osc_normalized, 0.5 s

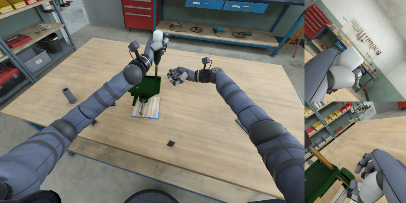R 661 -9 175, -37 82 -43, 91 41 0, 7, tips 18 31 107, 18 63 108, 7 44 74, -10 41 66, -21 39 60. L 672 -3 376, 42 -90 9, -89 -43 -17, 0, tips 37 -65 102, 19 -34 73, 5 -33 73, -8 -28 69, -21 -28 67. Base. Head 7 50. Camera 127 9 637, 64 8 -77, 12 -99 0

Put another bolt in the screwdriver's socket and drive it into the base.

[-0.076, -0.016, -0.032, -0.075, -0.051, 0.047, 0.56, -0.007, -0.059, 0.000, -0.012, 0.062, 0.000, 0.000, 0.000, 0.000, 0.000, 0.000, 0.000, 0.000, 0.000, 0.000, 0.003, -0.010, -0.012, 0.000, 0.000, 0.000, 1.00, 0.000, 0.000, 0.000, 0.000, 0.000, 0.000, 0.008, 0.000, 0.000, 0.000, 0.000, 0.000, 0.000, 0.000, 0.000, 0.000, 0.000, 0.000, 0.000, 0.000]
